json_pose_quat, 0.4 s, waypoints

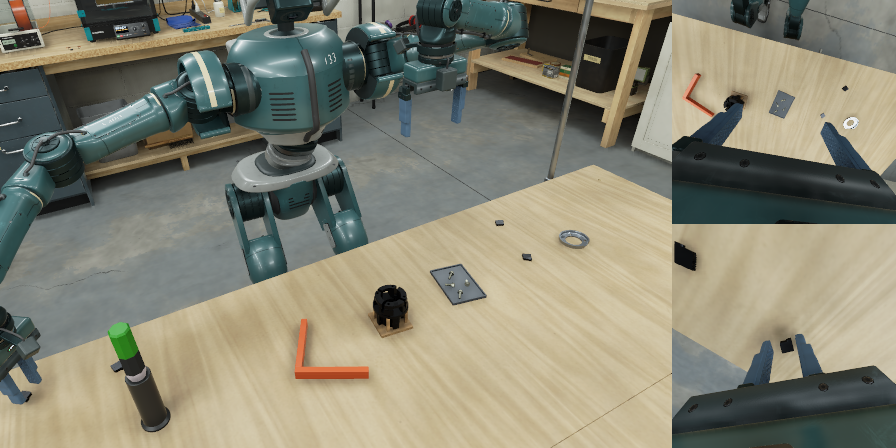R 362 -682 29, 0 0 -100, 80 -60 0, 32. L 391 144 341, 0 0 -100, 0 100 0, 110. Base. Camera 1119 -418 721, -75 35 -56, 46 89 -5
{"right": {"position": [0.362, -0.682, 0.029], "rotation": [0.001, -0.893, -0.449, -0.001], "gripper": 0.032}, "left": {"position": [0.391, 0.144, 0.341], "rotation": [0.001, 0.000, -1.000, 0.000], "gripper": 0.110}, "base": [0.000, 0.000, 0.000]}

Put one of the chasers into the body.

{"right": {"position": [0.363, -0.682, 0.018], "rotation": [0.001, -0.891, -0.454, -0.001]}}
